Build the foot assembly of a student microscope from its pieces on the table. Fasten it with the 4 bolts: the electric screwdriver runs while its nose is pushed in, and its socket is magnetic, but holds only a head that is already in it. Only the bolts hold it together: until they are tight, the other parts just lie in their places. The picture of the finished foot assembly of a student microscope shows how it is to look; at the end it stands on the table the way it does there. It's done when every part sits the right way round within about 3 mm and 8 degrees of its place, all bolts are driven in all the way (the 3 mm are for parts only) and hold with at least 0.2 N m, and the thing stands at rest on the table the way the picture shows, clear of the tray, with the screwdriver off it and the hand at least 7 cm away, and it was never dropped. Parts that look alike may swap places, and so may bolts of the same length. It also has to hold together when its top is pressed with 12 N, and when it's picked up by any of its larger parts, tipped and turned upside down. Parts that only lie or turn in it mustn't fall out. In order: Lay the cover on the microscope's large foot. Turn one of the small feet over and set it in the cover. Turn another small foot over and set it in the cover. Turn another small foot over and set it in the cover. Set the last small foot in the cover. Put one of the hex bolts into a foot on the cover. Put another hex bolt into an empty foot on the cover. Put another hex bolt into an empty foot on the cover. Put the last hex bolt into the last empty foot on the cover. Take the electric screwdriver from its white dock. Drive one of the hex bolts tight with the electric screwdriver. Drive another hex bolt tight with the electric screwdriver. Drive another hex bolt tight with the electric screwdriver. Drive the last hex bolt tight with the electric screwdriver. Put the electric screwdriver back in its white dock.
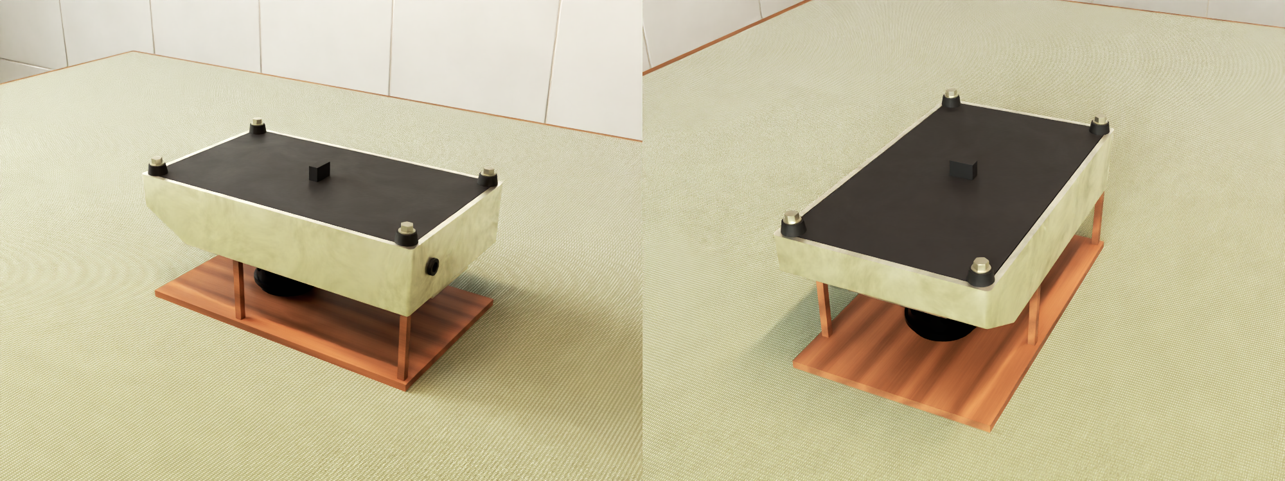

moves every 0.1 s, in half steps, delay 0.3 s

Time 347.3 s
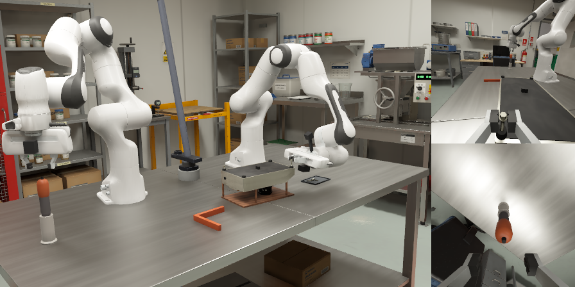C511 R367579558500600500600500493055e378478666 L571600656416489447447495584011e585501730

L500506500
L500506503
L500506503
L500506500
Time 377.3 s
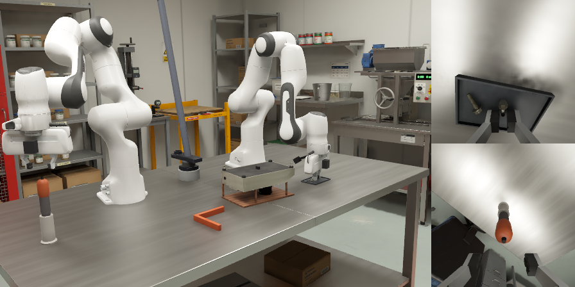C511 R367579558500600500600500493055e378478666 L608635704500600500557500582009e570487737

L485476510516500523500
L484480512517500524500
L485486510515500521500
L490488507510500515500
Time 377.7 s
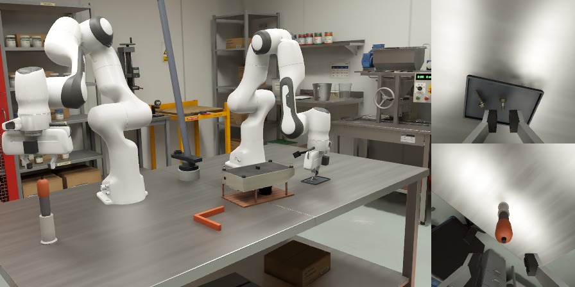C511 R367578558500600500600500493055e378478666 L606631705491599506557500582014e566484741

L496494505506500508504
hold
L500500500501500502500
L500500500501500502497
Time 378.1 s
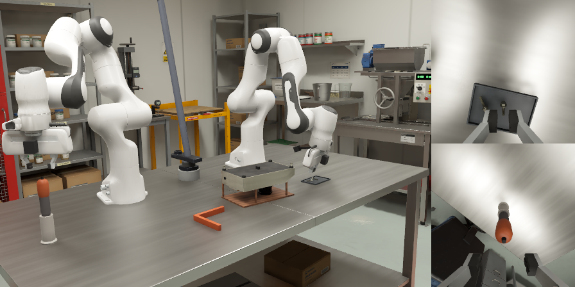C511 R367579558500600500600500493055e378478666 L603628707478596515557500582014e565482744

hold
hold
hold
hold
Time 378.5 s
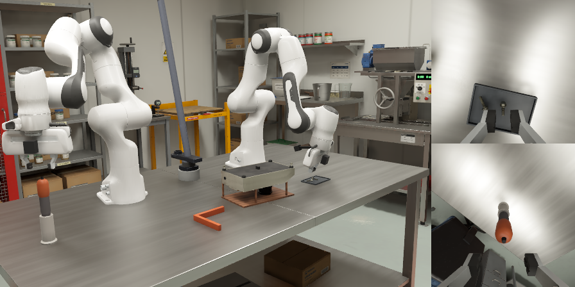C511 R367579558500600500600500493055e378478666 L603628707477596516557500582016e565482744

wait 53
L500506500
L500512500
L500518500
L500522500
L500522500
L502520499
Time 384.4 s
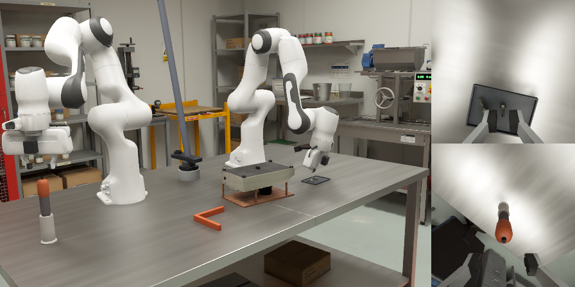C511 R367579558500600500600500493055e378478666 L603628707477596516557500582015e566483742

L500516497
L499512498
L500508500
L501506502
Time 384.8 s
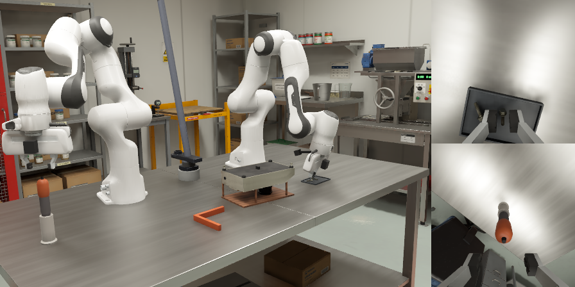C511 R367579558500600500600500493055e378478666 L603633707477596516557500582015e568486739

hold
hold
L500500500500500500485
hold
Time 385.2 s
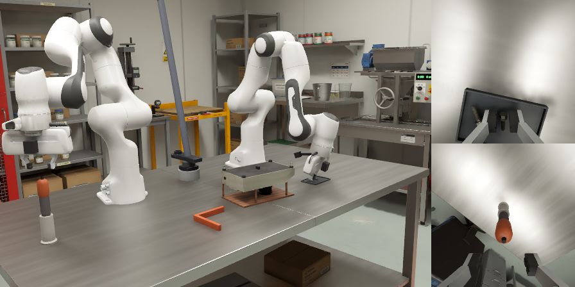C511 R367579558500600500600500493055e378478666 L603635707477596516557500582015e569487737

hold
hold
hold
hold
hold
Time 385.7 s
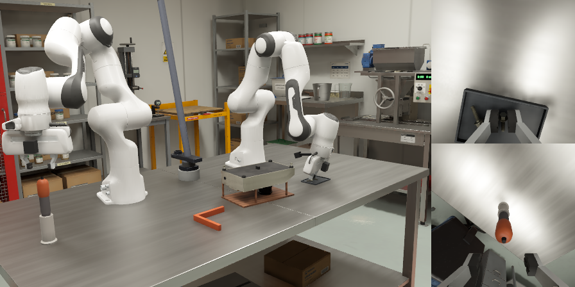C511 R367579558500600500600500493055e378478666 L603635707477596516557500582011e569487737

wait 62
L500498500
L500492500
L500482500
L500472500
L496464498497498502500
L488458494496492508500
L476456487494484516500
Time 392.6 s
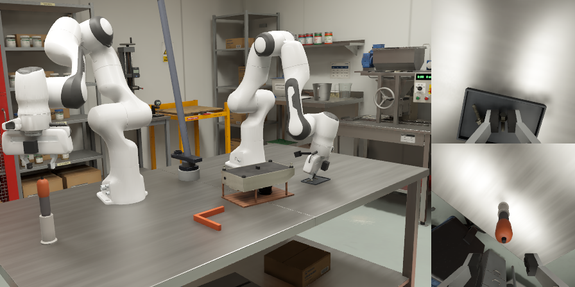C511 R367579558500600500600500493055e378478666 L603634707477596516557500582011e568486739

L466458483491476526500
L455458478488468535500
L445456475487464544500
L440456471489462547500
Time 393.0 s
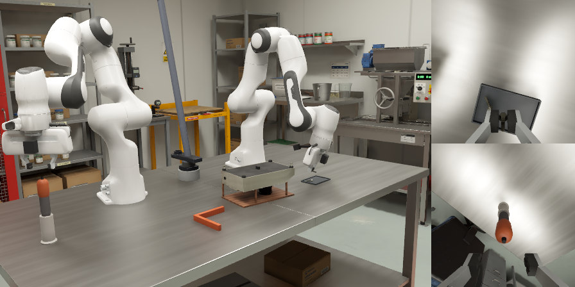C511 R367579558500600500600500493055e378478666 L601625705471595511552506585011e565481746

L439458470492464550500
L437458471494466553500
L440456474496468557500
L440456474499470557500
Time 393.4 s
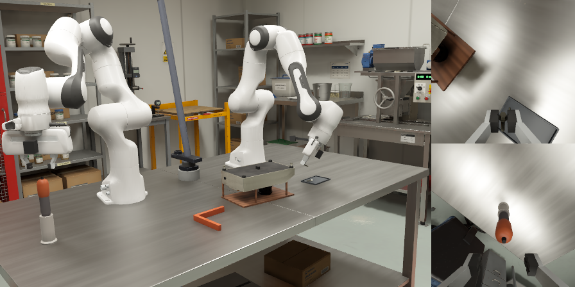C511 R367579558500600500600500493055e378478666 L590616700446584493525524594011e563479751

L440454471500474559500
L440454471503476559500
L441454473504480561500
L444456476504484561500
